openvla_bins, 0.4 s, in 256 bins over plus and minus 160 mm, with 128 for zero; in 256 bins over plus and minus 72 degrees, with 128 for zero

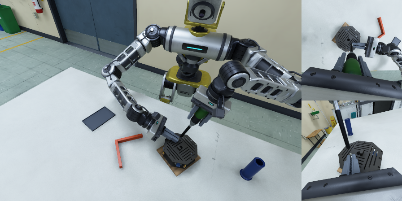R 108 166 684, 84 54 2, -37 61 -70, 3. L 164 67 570, -29 66 70, -84 -53 15, 36. Base. Camera 658, 4 -73 -68

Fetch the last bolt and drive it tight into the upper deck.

128 128 128 128 128 128 12 126 128 129 128 127 129 61 128 128 128
